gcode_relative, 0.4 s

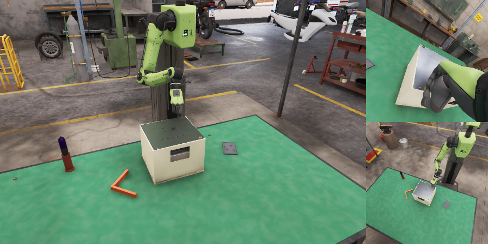R 459 -299 213, 0 0 -100, 85 -53 0, 4, tips 17 32 107, 18 59 108, 7 44 68, -10 41 61. Base. Camera 1430 -987 846, -70 51 -49, 59 81 1

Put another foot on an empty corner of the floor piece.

G91 G1 X2.6 Y1.9 Z-2.0 A-0.1 B-0.3 C1.3 S0.7
